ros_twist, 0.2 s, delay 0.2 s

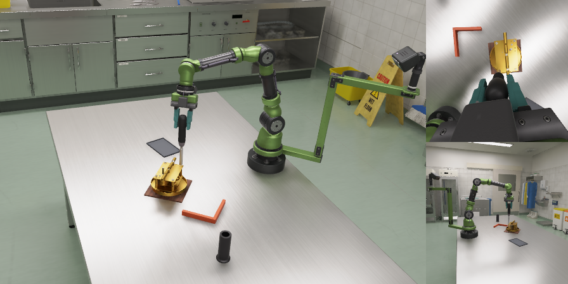R 312 -281 270, 27 6 -96, 22 -98 0, 38. Camera 1715 333 1079, -82 -28 -50, -36 93 7

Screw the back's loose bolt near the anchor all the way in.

twist: {linear: {x: 0.004, y: 0.002, z: -0.007}, angular: {x: 0.00, y: 0.00, z: 0.00}}
gripper: {position: 0.000}
